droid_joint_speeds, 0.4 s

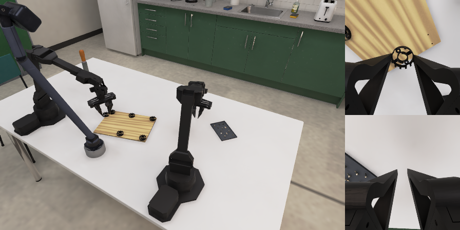R joints 16 17 98 0 65 8, 459 -352 828, 0 0 -100, -15 99 0, 17. L joints 70 11 103 0 65 139, 193 102 841, 0 -1 -100, -94 35 0, 37. Camera -491 -757 1633, 68 40 -62, 52 -86 0

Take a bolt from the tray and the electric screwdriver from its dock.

[-0.53, -0.07, 0.09, 0.00, -0.02, -0.88, 0.84, 0.34, -0.07, 0.19, 0.00, -0.12, 0.37, 0.50]
